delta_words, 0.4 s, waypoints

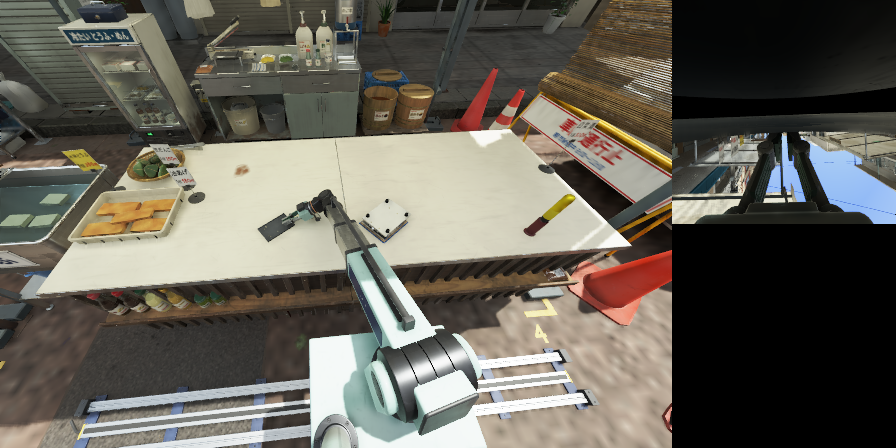R -236 832 656, -87 45 -18, 21 0 -98, 6. Base. Head -5 52. Camera 852, 0 79 61, 100 0 0

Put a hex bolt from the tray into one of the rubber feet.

R right 10 up 15 tipaway 0 close 6 B500501500 E497499
